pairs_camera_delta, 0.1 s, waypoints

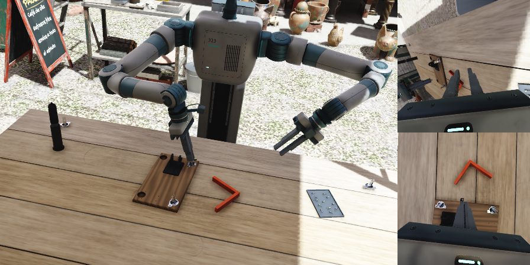R -32 92 1421, 21 85 49, -30 53 -79, 0. L 325 69 1507, -70 60 38, 71 65 29, 25. Base. Camera 982, 8 -84 -54

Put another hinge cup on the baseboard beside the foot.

R: position x=-15 y=+8 z=-17 rotation rx=-2.1 ry=-11.8 rz=-4.2 grip=-1 | L: position x=+27 y=+7 z=+3 rotation rx=-9.9 ry=+8.5 rz=+2.1 | base forward=-1 left=+0 turn_left=+0.0
